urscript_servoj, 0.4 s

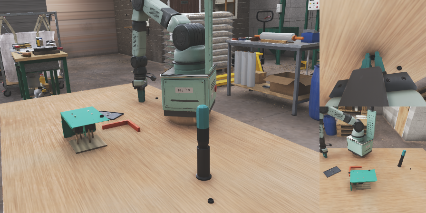R joints 33 56 0 116 -2 8 -31, 339 -248 14, 0 1 -100, 0 -100 -1, 15. Camera -294 1335 479, 30 -91 -29, -95 -30 -5
servoj([0.5829, 0.9781, 0.0083, 2.0278, -0.0345, 0.1390, -0.5482])
rq_move(214)

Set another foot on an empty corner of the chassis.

servoj([0.5746, 0.9253, 0.0102, 2.0486, -0.0356, 0.1708, -0.5463])
rq_move(219)
